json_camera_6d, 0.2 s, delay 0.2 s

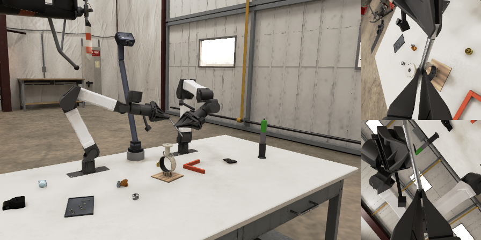R -65 -11 1538, 93 11 34, -29 80 53, 5. L -18 26 1495, -72 60 -35, 20 66 72, 8. Camera 511, 2 -99 -17
{"right": {"position": [-0.065, -0.011, 1.538], "rotation": [0.219, 0.591, -0.776, -0.285, 0.799, 0.529], "gripper": 0.005}, "left": {"position": [-0.018, 0.026, 1.495], "rotation": [-0.664, -0.450, 0.597, 0.200, 0.663, 0.721], "gripper": 0.008}}

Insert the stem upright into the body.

{"right": {"position": [-0.065, -0.012, 1.538], "rotation": [0.219, 0.591, -0.776, -0.285, 0.799, 0.529], "gripper": 0.000}, "left": {"position": [-0.018, 0.026, 1.495], "rotation": [-0.664, -0.450, 0.597, 0.200, 0.663, 0.722], "gripper": 0.022}}
